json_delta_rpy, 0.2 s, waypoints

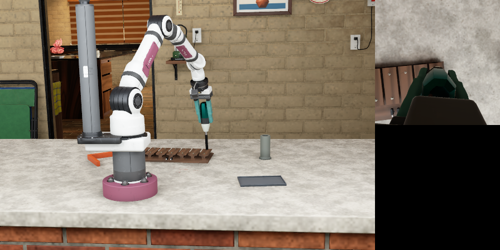R 489 -203 147, 29 -11 -95, -27 -96 3, 33. Camera -1460 -347 487, 98 11 -18, 11 -99 -2

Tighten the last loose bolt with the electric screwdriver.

{"arm": {"position": {"x": 0.2, "y": -10.7, "z": 0.1}, "rotation": {"roll": 3.5, "pitch": -0.3, "yaw": 0.0}, "grip": 0.00}}
